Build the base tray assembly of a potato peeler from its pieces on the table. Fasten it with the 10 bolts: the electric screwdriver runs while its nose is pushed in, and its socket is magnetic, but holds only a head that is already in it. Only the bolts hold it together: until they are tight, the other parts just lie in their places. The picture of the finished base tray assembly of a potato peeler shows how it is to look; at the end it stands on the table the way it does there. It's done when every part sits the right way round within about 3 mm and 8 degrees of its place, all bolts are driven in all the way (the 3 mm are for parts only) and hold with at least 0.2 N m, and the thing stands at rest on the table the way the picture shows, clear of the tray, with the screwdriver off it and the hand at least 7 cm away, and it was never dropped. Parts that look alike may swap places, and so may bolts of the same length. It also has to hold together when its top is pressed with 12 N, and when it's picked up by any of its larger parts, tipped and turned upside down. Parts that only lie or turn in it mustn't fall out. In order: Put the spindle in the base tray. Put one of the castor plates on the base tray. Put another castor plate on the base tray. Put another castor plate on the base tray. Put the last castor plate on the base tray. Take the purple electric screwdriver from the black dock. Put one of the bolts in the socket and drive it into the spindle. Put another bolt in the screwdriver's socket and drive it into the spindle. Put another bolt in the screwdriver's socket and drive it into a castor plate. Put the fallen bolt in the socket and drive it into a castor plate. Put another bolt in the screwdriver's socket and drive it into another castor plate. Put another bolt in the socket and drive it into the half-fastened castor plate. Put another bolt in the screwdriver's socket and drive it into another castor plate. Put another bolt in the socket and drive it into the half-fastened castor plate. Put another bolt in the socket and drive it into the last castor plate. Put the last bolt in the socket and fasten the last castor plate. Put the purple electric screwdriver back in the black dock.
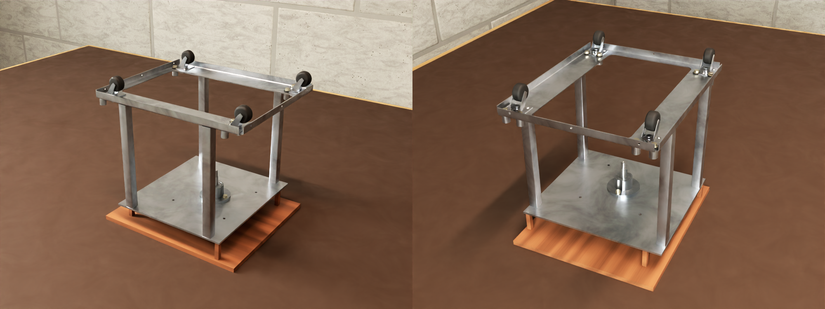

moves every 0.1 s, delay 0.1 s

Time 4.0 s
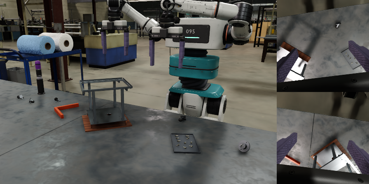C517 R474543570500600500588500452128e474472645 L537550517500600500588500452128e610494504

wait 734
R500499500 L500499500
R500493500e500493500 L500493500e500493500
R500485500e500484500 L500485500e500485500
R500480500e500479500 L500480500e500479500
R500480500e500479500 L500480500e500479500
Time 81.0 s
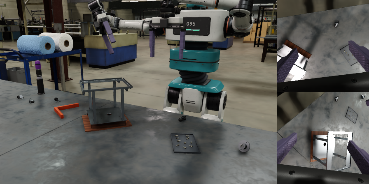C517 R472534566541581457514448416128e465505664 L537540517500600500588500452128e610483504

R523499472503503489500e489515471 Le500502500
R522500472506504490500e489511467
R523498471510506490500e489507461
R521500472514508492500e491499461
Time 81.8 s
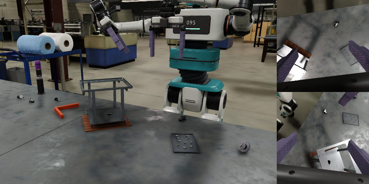C517 R490536543552581473482480404128e457511633 L537540517500600500588500452128e610483504

R505504483519517505500e502478468
R502502486518518507500e504477470
R499500487516519509500e506474474
R496500490514519511500e507475477
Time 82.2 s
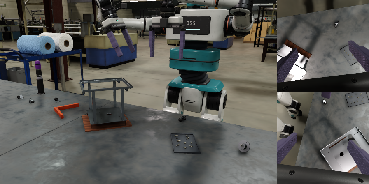C517 R492538535536592488453507412128e459498615 L537540517500600500588500452128e610483504

R493497491512518511500e508475480
R491496492509517511500e509475483
R490495494507516512500
R489493496506515511500e509479489
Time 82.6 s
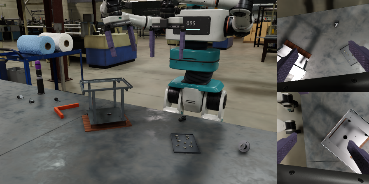C517 R489537532520598495432510427128e462490608 L537540517500600500588500452128e610483504

R490493497505514510500
R491493497503512509500e508483493
R492494498502510507500
R493494499502507505500
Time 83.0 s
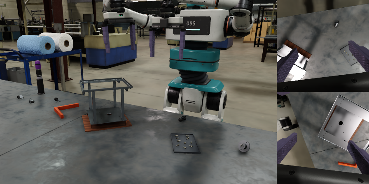C517 R484533530504600499417503445128e467481603 L537540517500600500588500452128e610483504

R495496499501505504500e505491497
hold
hold
hold
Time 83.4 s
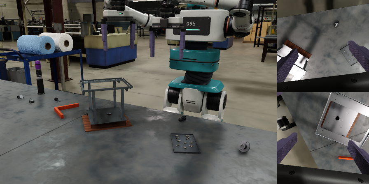C517 R483532530500600500414500449128e468478603 L537540517500600500588500452128e610483504

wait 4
L498501499500500501500
L495502497499500502500
L491504495498501504500
L488506493498501505500
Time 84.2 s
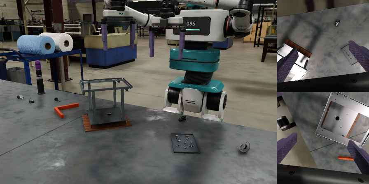C517 R483532530500600500414500448128e468479603 L536540517498600500588501452128e610483504

L484506491497501507500e501501499
L480507489496502509500
L477507487495503510500e502501499
L474508485494503511500
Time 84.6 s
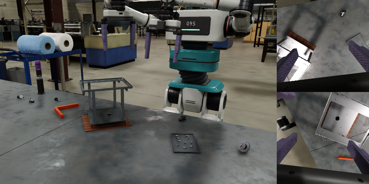C517 R483532530500600500414500448128e468479603 L527543512486599494585509449128e610485503

L471506483493504513500e502503498
L469506483493506514500
L467503482491508515500e503503497
L465502483490509516500
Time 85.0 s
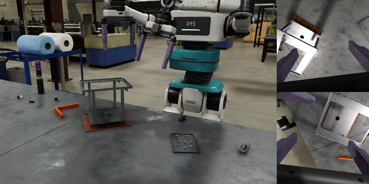C517 R483532530500600500414500448128e468478603 L514546504467593486578519441128e611487502

L464499485489510517500e504504497
L464498487489512517500e504504498
L465494490488514518500e505504497
L467493495487516518500e505506496
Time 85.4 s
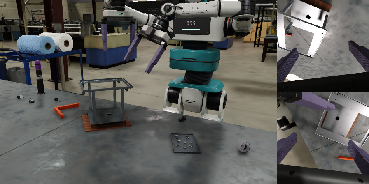C517 R483532530500600500414500448128e468478603 L500546499445581480564525427128e611488501

L469491502486519518500e505506497
L472491510486521518500e505507497
L476491518486522517500e505508496
L483492526486524516500e504508496
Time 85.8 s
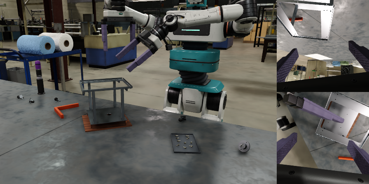C517 R483532530500600500414500448128e468478603 L485542500418556486529520406128e614492500

L490496533486526516500e505508497
L495500538486528515500
L502501541485529514500
L513492541483530515500e507502497
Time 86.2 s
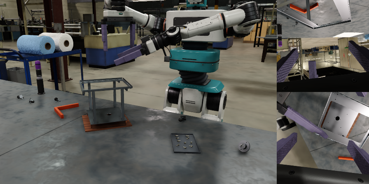C517 R483533530500600500414500448128e468479603 L481541513408538508492503400128e615494499

L528478541481531516500e517495495
L543470541480532516500e526491494
L553474540479533515500
L557482534477533514500e528491496
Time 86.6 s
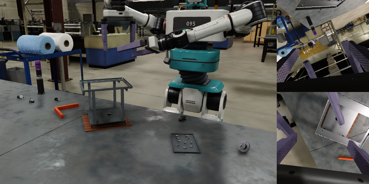C517 R483532530500600500414500448128e468479603 L496532534415523547447464423128e625491497

L555489523474531513500e525494497
L549496508471529512500e519493499
L543501495469527511500e515492500
L541507483469524509500e513492501
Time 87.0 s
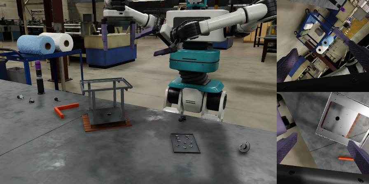C517 R483532530500600500414500448128e468478603 L519529541438535570433430476128e635488496

L540512474469522506500e513493501
L540514466470520503500e513494501
L539514460471518500500e512493502
L539513455472516498500e511494502
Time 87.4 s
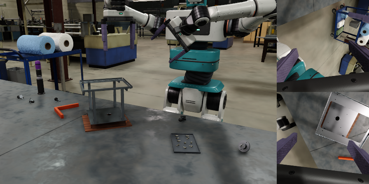C517 R483532530500600500414500448128e468479603 L538535529457564564440427532128e641485497

L538509451473513496500e511494502
L537505449475511494500e510494502
L536502449477508493500e509494502
L535499451479506492500e509495502
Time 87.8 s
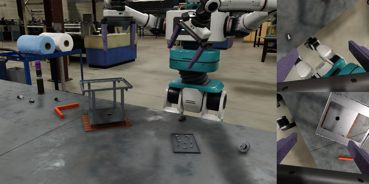C517 R483532530500600500414500448128e468478603 L553539510472585544445448565128e645484497

L534496454482505491500
L532493458484503491500e506496502
L529491463486502492500
L527491468488501493500e506498502
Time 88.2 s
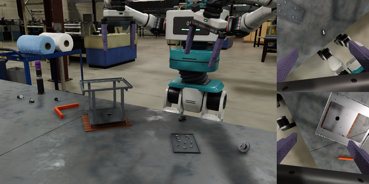C517 R483532530500600500414500448128e468478603 L569538490487597520445476580128e649482498

L523491473490501494500
L520491478492500494500e504499501
L516492483493500495500
L511495488495500497500
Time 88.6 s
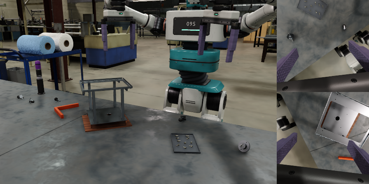C517 R483532530500600500414500448128e468479603 L580534478497600505445494583128e652481499

L507497493497499498500
L503498496
hold
hold
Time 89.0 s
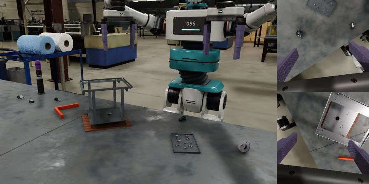C517 R483532530500600500414500448128e468479603 L584532474500600500444500583128e653480499

hold
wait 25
L500500500500500500497
L501503499
L503508497499500501486
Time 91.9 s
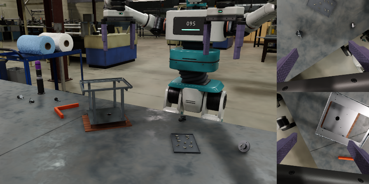C517 R483532530500600500414500448128e468479603 L583532474500600500444500583128e652480499

L506517492498500503500
L509526487497500505488
L510533483496500506500
L511537480496500507487
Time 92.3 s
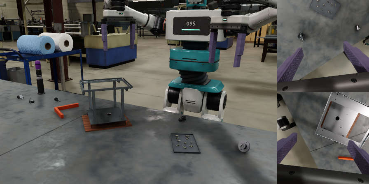C517 R483532530500600500414500448128e468479603 L587541470495600496444501583102e658484499

L511539480496500507500
L512540481495500507487
L512540481495500508500
L513540480495500508488
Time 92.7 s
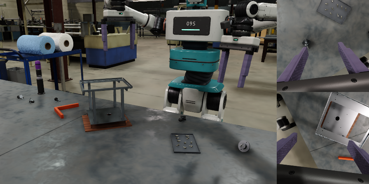C517 R483532530500600500414500448128e468479603 L592561460483598489445500583076e671496501

L513540479495500507500
L513539480495500507487
L513538480495500508500
L513538480495500508490
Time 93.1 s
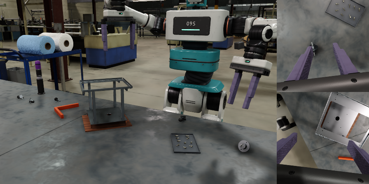C517 R483532530500600500414500448128e468479603 L598579451472594482445500583051e679505504

L512537481495500507500
L510534483495500506500e505510504
Re500499499 L507529487497500504500
L503523493498500502500e499507499
